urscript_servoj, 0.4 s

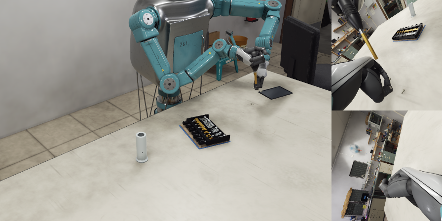R joints 37 -2 -47 111 -39 -63 164, 576 38 317, 73 62 28, 67 -61 -42, 0, tips 36 63 103, 20 34 72, 6 34 71. L joints 98 49 -111 114 64 -35 33, 477 128 88, -6 -6 -100, -70 71 0, 0, tips 18 -41 105, 19 -53 107, 6 -45 63. Torso joints 259. Base. Camera 1350 -1232 823, -65 58 -48, 67 75 0
servoj([0.6456, -0.0373, -0.8261, 1.9350, -0.6805, -1.1034, 2.8571]) # right
rq_move(255) # right
set_thumb([0.036, 0.063, 0.103]) # right
set_index([0.020, 0.034, 0.072]) # right
set_middle([0.006, 0.034, 0.071]) # right
servoj([1.7063, 0.8601, -1.9328, 1.9852, 1.1175, -0.6141, 0.5719]) # left
rq_move(255) # left
set_thumb([0.018, -0.041, 0.105]) # left
set_index([0.019, -0.053, 0.107]) # left
set_middle([0.006, -0.045, 0.063]) # left
set_torso([0.259])
set_base([0.000, 0.000, 0.0000])

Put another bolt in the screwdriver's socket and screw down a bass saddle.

servoj([0.6427, -0.0366, -0.8265, 1.9313, -0.6787, -1.1032, 2.8579]) # right
set_thumb([0.034, 0.065, 0.101]) # right
set_index([0.022, 0.044, 0.057]) # right
set_middle([0.006, 0.044, 0.057]) # right
servoj([1.6380, 0.8772, -1.8775, 1.9481, 1.1397, -0.5719, 0.7933]) # left
set_thumb([0.018, -0.047, 0.102]) # left
set_index([0.020, -0.047, 0.104]) # left
set_torso([0.262])
